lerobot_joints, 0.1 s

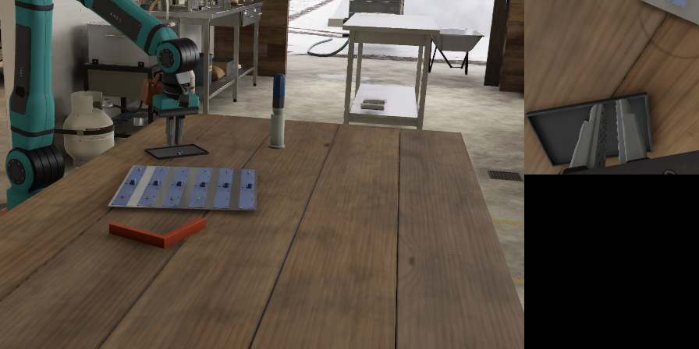R joints 35 0 116 3 69 -157, 511 -300 52, -5 9 -99, -86 -52 0, 11. Base. Camera 667 -2103 502, 4 96 -29, 100 -3 3
{"j1.pos": 34.8, "j2.pos": 0.1, "j3.pos": 115.8, "j4.pos": 2.6, "j5.pos": 69.2, "j6.pos": -157.0, "grip.pos": 10, "forward.pos": 0.0, "left.pos": 0.0, "turn_left.pos": 0.0}

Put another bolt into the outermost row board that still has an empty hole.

{"j1.pos": 31.5, "j2.pos": -3.0, "j3.pos": 119.0, "j4.pos": 0.4, "j5.pos": 65.8, "j6.pos": -164.0, "grip.pos": 13, "forward.pos": 0.0, "left.pos": 0.2, "turn_left.pos": 0.0}
